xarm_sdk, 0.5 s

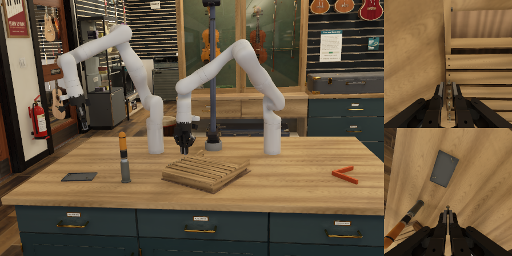R 398 -590 248, 1 19 -98, -87 -49 -10, 2. L 343 -115 106, 0 -4 -100, 51 86 -3, 14. Camera 2002 176 633, -96 -14 -24, -14 99 -4
right.set_servo_cartesian([398.3, -590.3, 248.0, -174.0, 9.1, -59.6])
right.set_gripper_position(18)
left.set_servo_cartesian([343.4, -114.6, 105.8, -178.2, 1.1, 149.1])
left.set_gripper_position(140)

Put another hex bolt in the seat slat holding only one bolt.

right.set_servo_cartesian([365.9, -555.4, 288.3, -166.4, 10.3, -37.7])
right.set_gripper_position(0)
left.set_servo_cartesian([342.4, -143.9, 129.5, -173.6, 6.9, 133.8])
